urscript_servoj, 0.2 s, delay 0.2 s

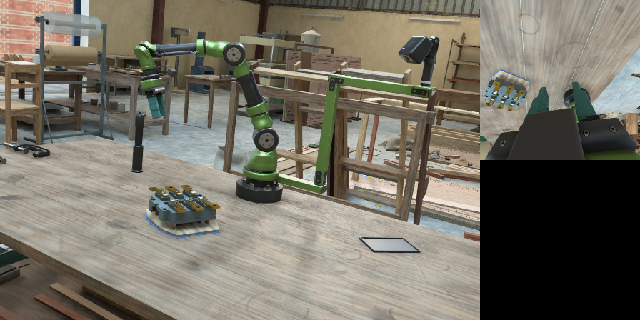R joints 53 21 -9 79 -37 121 -35, 200 -326 261, -12 27 -96, -92 -38 1, 45. Camera 1481 820 532, -83 -51 -23, -54 83 10
servoj([0.9248, 0.3701, -0.1567, 1.3784, -0.6377, 2.1050, -0.6162])
rq_move(134)

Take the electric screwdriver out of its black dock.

servoj([0.9536, 0.3514, -0.2939, 1.3609, -0.4706, 1.7870, -0.7504])
rq_move(118)
